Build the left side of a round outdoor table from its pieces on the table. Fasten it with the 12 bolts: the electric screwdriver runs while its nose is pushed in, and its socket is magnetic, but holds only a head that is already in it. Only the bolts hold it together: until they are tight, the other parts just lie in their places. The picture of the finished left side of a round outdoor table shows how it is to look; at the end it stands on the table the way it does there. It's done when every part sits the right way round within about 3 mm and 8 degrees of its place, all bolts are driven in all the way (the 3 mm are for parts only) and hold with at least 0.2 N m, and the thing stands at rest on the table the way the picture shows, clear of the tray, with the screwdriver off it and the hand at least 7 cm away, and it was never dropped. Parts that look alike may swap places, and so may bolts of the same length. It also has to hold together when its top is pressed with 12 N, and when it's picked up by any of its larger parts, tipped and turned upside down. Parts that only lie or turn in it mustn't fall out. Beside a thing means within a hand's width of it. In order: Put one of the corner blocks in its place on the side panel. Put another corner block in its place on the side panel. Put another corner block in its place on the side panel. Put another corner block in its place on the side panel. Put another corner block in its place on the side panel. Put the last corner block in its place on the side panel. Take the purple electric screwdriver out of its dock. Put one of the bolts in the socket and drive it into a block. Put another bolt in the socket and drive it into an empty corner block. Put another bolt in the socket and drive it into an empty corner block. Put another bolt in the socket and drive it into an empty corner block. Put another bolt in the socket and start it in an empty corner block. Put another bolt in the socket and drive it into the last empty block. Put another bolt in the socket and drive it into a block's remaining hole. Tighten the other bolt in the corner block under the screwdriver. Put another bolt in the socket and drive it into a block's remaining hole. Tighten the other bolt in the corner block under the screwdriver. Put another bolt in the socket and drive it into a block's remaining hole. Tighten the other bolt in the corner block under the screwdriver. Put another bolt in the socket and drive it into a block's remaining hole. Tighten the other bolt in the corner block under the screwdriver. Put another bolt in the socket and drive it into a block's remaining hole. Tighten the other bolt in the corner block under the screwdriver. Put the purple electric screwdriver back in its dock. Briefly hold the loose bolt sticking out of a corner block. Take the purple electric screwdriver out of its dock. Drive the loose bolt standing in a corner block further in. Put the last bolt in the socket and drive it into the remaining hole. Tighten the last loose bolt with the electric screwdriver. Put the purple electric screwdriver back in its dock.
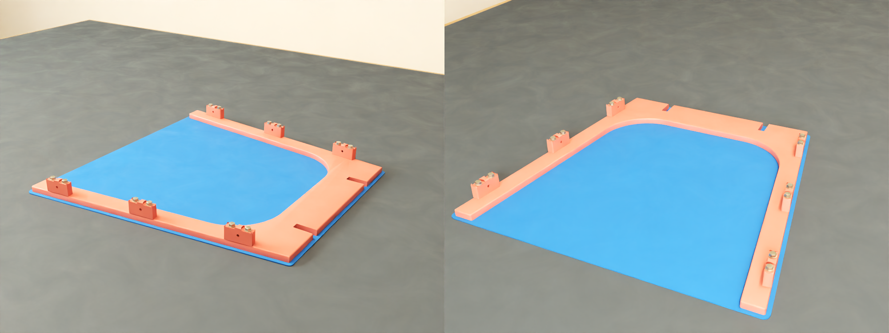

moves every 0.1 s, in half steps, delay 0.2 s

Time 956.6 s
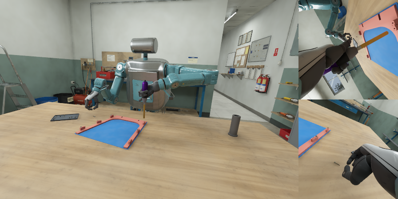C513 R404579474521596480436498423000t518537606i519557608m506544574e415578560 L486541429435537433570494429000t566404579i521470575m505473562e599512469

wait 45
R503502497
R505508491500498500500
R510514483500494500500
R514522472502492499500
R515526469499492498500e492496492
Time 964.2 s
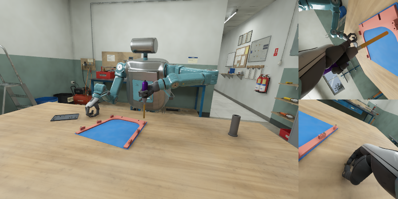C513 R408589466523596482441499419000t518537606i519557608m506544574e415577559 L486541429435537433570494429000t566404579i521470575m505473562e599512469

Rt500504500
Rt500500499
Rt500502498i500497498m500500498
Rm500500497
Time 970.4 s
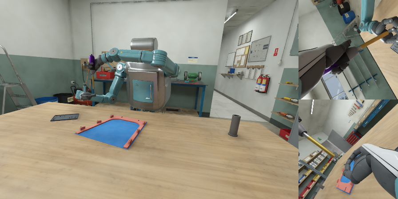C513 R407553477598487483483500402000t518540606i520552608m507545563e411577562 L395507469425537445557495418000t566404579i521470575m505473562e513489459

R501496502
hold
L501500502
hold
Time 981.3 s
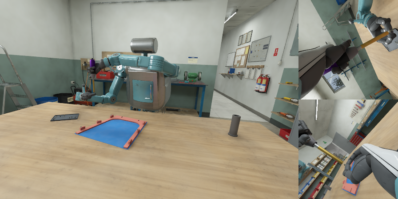C513 R407551477597481485484500401000t518540606i519552608m507545563e411577561 L398513468444537426578495438000t566404579i521470575m505473562e509496460

hold
L500502500
hold
L498500501
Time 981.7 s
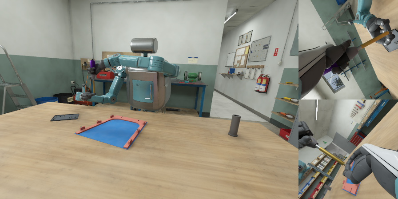C513 R407551477597481485484500401000t518540606i519552608m507545563e411577561 L398514468444537426578495438000t566404579i521470575m505473562e509496460

hold
hold
L500500500
hold
hold
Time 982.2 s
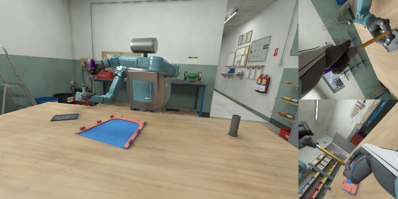C513 R407551477597481485484500401000t518540606i519552608m507545563e411577561 L398514468444537426578495438000t566404579i521470575m505473562e509497460

hold
L500500500
hold
hold
L498502501
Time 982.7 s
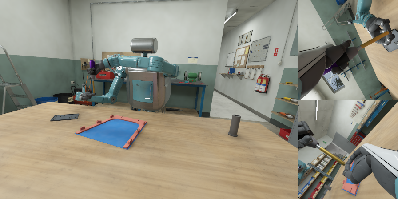C513 R407551477597481485484500401000t518540606i519552608m507545563e411577561 L398514468444537426578495438000t566404579i521470575m505473562e509497460

hold
hold
Ri501495497
hold
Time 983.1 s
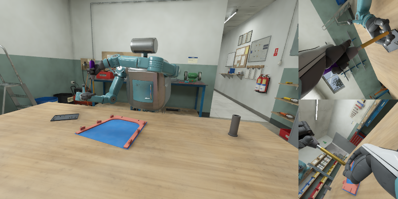C513 R407551477597481485484500401000t518540606i519552608m507545563e411577561 L397515468444537426578495438000t566405579i521470575m505473562e509497460

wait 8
L500496500
hold
L501496502
L501496502
hold
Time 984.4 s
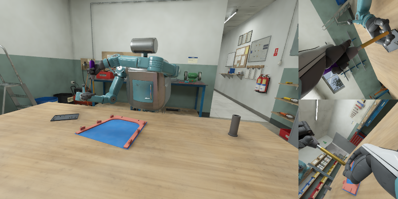C513 R407551477597481485484500401000t518540606i519552608m507545563e411577561 L397515468444537426578495438000t566405579i521470575m505473562e509497460

hold
hold
hold
hold
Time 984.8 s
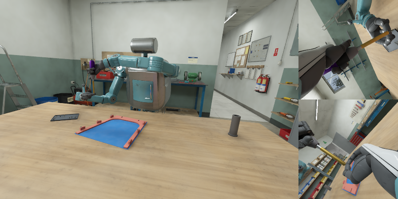C513 R407551477597481485484500401000t518540606i519552608m507545563e411577561 L397514468444536426578495438000t566405579i521470575m505473562e509497460

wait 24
Rt500505497
hold
hold
hold
hold
hold
hold
hold
hold
hold
hold
hold
hold
hold
hold
hold
hold
hold
hold
hold
hold
hold
hold
hold
Rt500504498i501497498
Rt500501499i500499499 L502498499
Rt500499500i500501500
Rt500498500
Rt500497500i500502500
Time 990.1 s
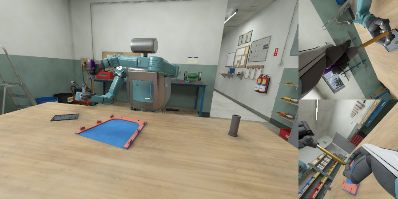C513 R407551477597481485484500401000t518540606i519553608m507545563e411577561 L398514468444536426578495438000t566405579i521470575m505473562e509497460

Rt500497500i499503500
Rt500494500i499508500m500499502
Rm500499506
Rm500498507
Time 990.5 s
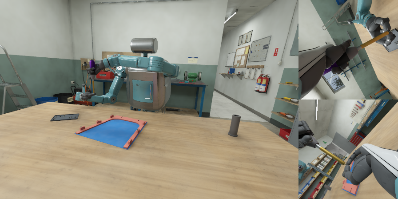C513 R407551477597481485484500401000t518536606i519557608m507545563e411577561 L398514467444537426578495438000t566405579i521470575m505473562e509497460

Rm500499507
Rm500500505
Rm500501504 L500496500
R500502500 L500492500
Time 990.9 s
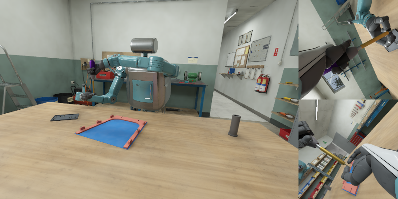C513 R407551477597481485484500401004t518533606i518562608m507543572e411577561 L398514467444537426578495438000t566405579i521470575m505473562e509497460

L503484501
R500502500 L508480499
R494502501 L521480493
R486504502 L537486486502502499500
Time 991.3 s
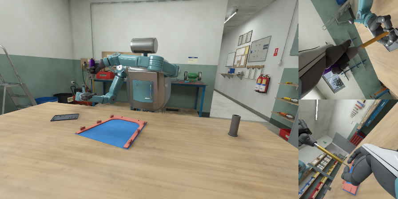C513 R407552477597481485484500401005t518533606i518562608m507544574e411577561 L398512467444537426578495438000t566405579i521470575m505473562e510495460

R472506506501500502500 L557500481502504499500
R462510508503502503500t500503501i500496500 L574512474
R455514507507506506500t500501500i500498499 L587522468500504500500
R453516503509508511500t500503499i500496498m500500498 L592528466502504499500
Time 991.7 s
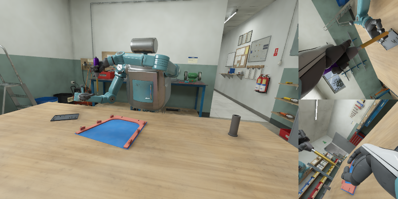C513 R402553478597482484484501401004t518533606i518561608m507544574e408575561 L410511463442537427577495437000t566405579i521470575m505473562e521495454

R461514500514512518500t501505497i501495497m500500497 L595530462502504499500e604516478
R471512498520514520500m500500497 L594532465
R478512494520516522500m500500497 L596532466501504497500
R480512494521518523500t500502500i500498500m500500497 L597534468501504497500
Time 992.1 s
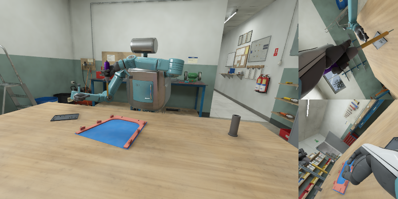C513 R393557478597495475475509403000t518538604i519555606m507544571e402573564 L429517456440536429575496434000t566405579i521470575m505473562e543500449

R480512494524518524500t500502500m500500497 L596534466502504499500
R480512494524518524500t500502500i500498500m500500497 L595532467502504499500
R479512492521516523500t499497502i499503502m499501504 L594532465502504499500e606496532
R479514492521516523500m499502504 L592534466502504499500
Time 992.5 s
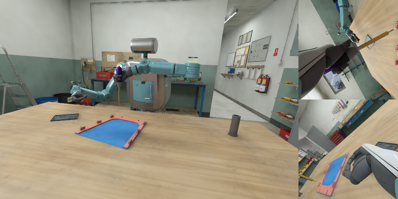C513 R388561476591518464461519410000t519540604i519554606m507544568e398571569 L450524449438536431573495432000t566405579i521470575m505473562e567504451

R479514492523518523500 L592534466501504497500
R482512493523518523500m500500502 L587532470501504497500
R482510495520514522500 L570522476
R484508494517512519500 L552518484502502499500
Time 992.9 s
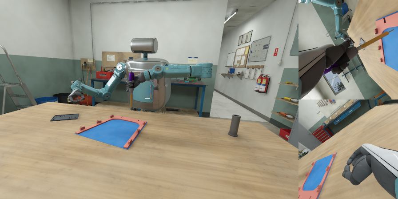C513 R384564474582539457446526420000t518537606i518557608m506545572e393568571 L470531442436537433571495430000t566405579i521470575m505473562e588501461

R483508492516514517500m500499501 L537516486e512434521
R483510490518516521500e488490492 L528510485502500499500
R483512492521516523500m500500501 L524506489
R482520488523516523500m500500501 L514508492
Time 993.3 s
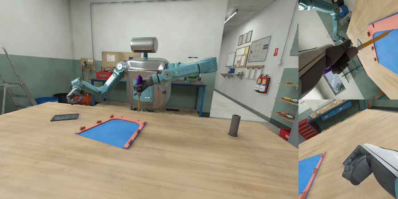C513 R379566473570556456434526429000t518537606i518557608m506544573e391564571 L479534439434536434570496429000t566405579i521470575m505473562e591488466

R480506489522516525500
R482510493522518525500
R481514491522518525500
R484514488523516523500
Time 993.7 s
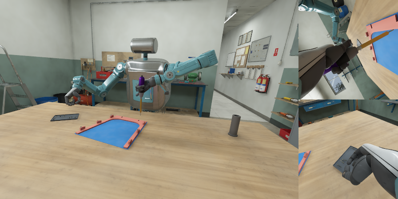C513 R375571471553574459422525443000t518537606i518557608m506544574e387563567 L480535438435537434570496429000t566405579i521470575m505473562e591484467

R484510488523516523500
R484510488521518523500
R483510490522518525500
R483508490524516524500
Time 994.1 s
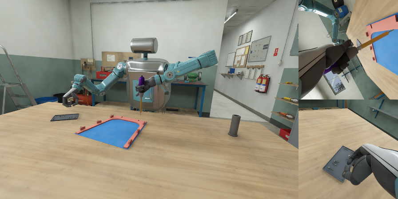C513 R370574468535588467411519458000t518537606i518557608m506544574e385560560 L480535437435537434570496429000t566405579i521470575m505473562e591484467

R482510488523516523500
R482514488521518523500
R482516488521516523500
R484516489518514521500
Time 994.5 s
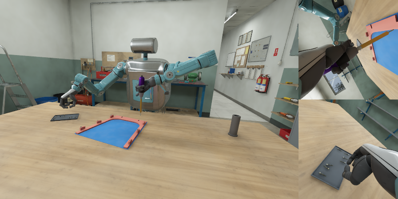C513 R365577467515597480404509472000t518537606i518557608m506543574e385557551 L480535437435537434570496429000t566405579i521470575m505473562e591484467

R488516492514510518500
R491512495511508510500
R494506496507506506500
hold
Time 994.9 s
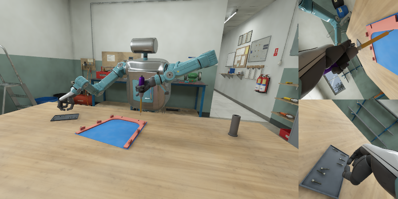C513 R362580465501600490402500481000t518537606i518557608m506543574e387555545 L480535437435537434570496429000t566405579i521470575m505473562e591484467

hold
hold
hold
hold
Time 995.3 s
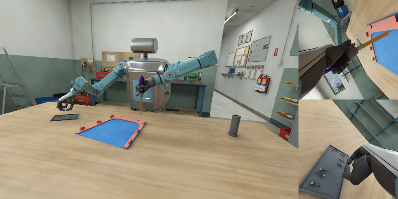C513 R361580465500600492402499482000t518537606i518557608m506544574e387555544 L480535438435537434570496429000t566405579i521470575m505473562e591484467

hold
hold
hold
hold
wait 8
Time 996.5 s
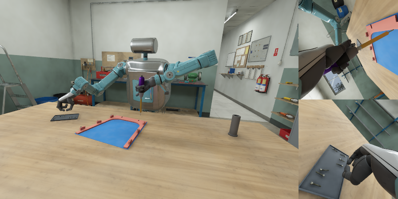C513 R361580465500600492402499482000t518537606i518557608m506544574e387555544 L480535438435537434570496429000t566405579i521470575m505473562e591484467

hold
hold
hold
hold
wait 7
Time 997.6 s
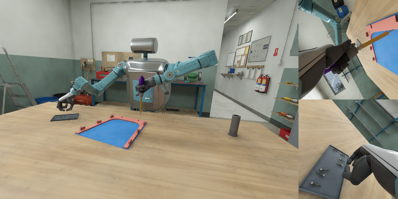C513 R361580465500600492402499482000t518537606i518557608m506544574e387555544 L480535438435537434570496429000t566405579i521470575m505473562e591484467

hold
L502500499
L504502494e500498500
L508504488
L514508478e503502501
L516512473e504512500
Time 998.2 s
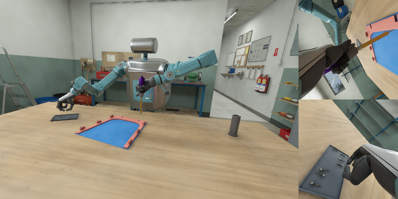C513 R361580465500600492402499482000t518537606i518557608m506543574e387554544 L481535437435537434570496429000t566405579i521470575m505473562e591484467

L517516470
L516516473e502510499
L511512480
L508512488
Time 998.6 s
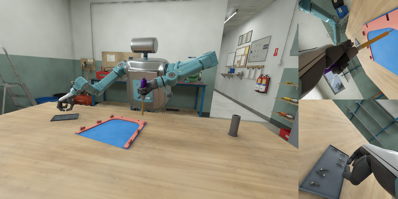C513 R361580465500600492402499482000t518537606i518557608m506543574e387555544 L485539431435537434570496429000t566405579i521470575m505473562e592486467

L502508495
hold
hold
hold
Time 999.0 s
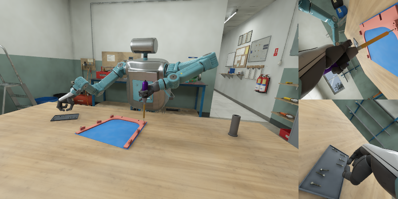C513 R361580465500600492402499482000t518537606i518557608m506544574e387555544 L486541428435537434570496429000t566405579i521470575m505473562e592488467

hold
hold
hold
hold
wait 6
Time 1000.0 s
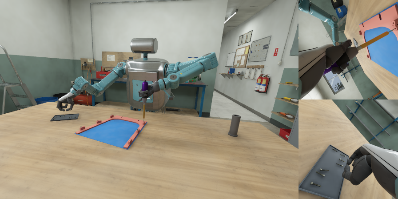C513 R361580465500600492402499482000t518537606i518557608m506544574e387555544 L486541428435537434570496429000t566405579i521470575m505473562e592488467

hold
hold
hold
hold
hold
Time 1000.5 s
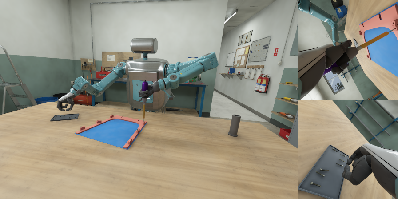C513 R361580465500600492402499482000t518537606i518557608m506544574e387555544 L486541428435537434570496429000t566405579i521470575m505473562e592488467

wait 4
L501500502
L501502502e504510498
Re498498501 L500504500
L501504502
L498510501
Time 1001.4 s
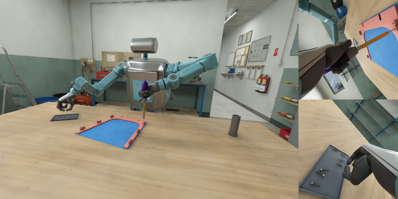C513 R361580465500600492402499482000t518537606i518557608m506544574e387553544 L486541428435537434570496429000t566405579i521470575m505473562e593490467

hold
L502500504
hold
L499502498
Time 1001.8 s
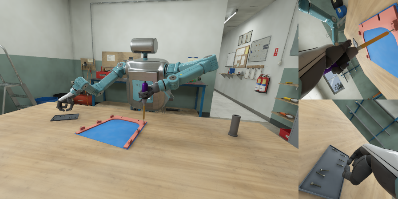C513 R361580465500600491402499482000t518537606i518557608m506543574e387555544 L486542429435537434570496429000t566405579i521470575m505473562e593491466

hold
hold
L498502501
hold
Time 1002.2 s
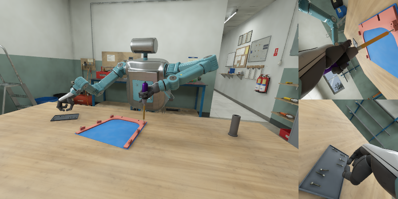C513 R361580465500600492402499482000t518537606i518557608m506544574e387555544 L486542428435537434570496429000t566405579i521470575m505473562e593491466

L500502500
L500502500
L501506502
L501508502
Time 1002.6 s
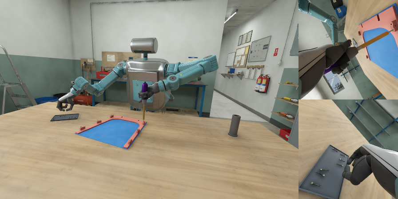C513 R361580465500600492402499482000t518537606i518557608m506543574e387555544 L486543428435537434570496429000t566405579i521470575m505473562e593492466

L500508500
L500508500
L502506499
L504504498
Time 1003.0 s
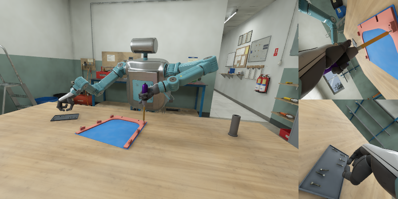C513 R361580465500600492402499482000t518537606i518557608m506543574e387555544 L486545428435537434570496429000t566405579i521470575m505473562e593493466

hold
L500502500
hold
L500502500
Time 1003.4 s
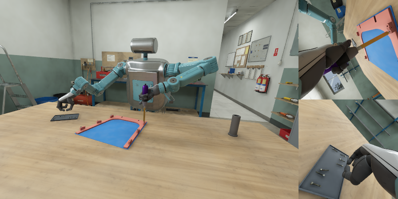C513 R361580465500600492402499482000t518537606i518557608m506543574e387555544 L486546428435537434570496429000t566405579i521470575m505473562e593494466

hold
L500502500
L500498500
hold
hold
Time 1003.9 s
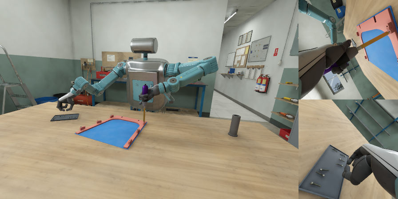C513 R361580465500600492402499482000t518537606i518557608m506543574e387555544 L486546428435537434570496429000t566405579i521470575m505473562e593493466

hold
hold
hold
hold
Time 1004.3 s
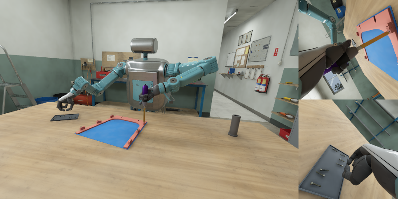C513 R361580465500600492402499482000t518537606i518557608m506543574e387555544 L486546428435537434570496429000t566405579i521470575m505473562e593494466

L500500500
L500502500
L498506501
L500508500
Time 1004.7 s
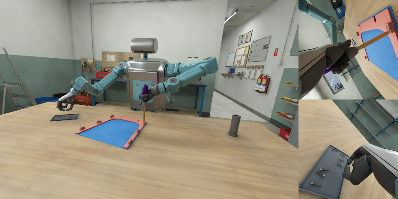C513 R361580465500600492402499482000t518537606i518557608m506543574e387555544 L486546428435537434570496429000t566405579i521470575m505473562e593494466

L501510497
L501512497
L499512498
L500510500
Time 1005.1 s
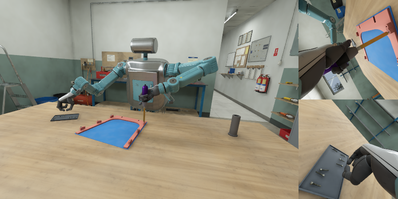C513 R361580465500600492402499482000t518537606i518557608m506543574e387555544 L486547428435537434570496429000t566405579i521470574m505473562e593494465

hold
hold
L500508500
hold
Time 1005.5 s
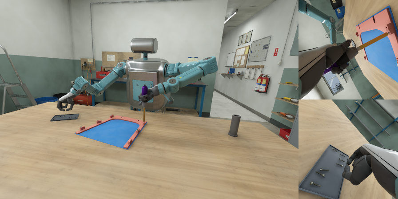C513 R361580465500600492402499482000t518537606i518557608m506543574e387555544 L486547428435538434570496429000t565404579i521470574m505473561e592494465

L501508497
hold
L504508498
hold
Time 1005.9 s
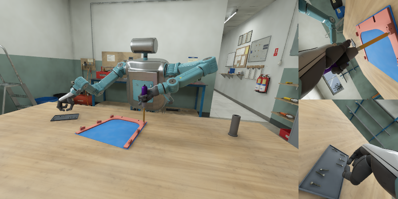C513 R361580465500600492402499482000t518537606i518557608m506544574e387555544 L485547428435538434570496429000t565404579i521471574m505473561e592494465

L506508499
hold
L504508500
L503508501
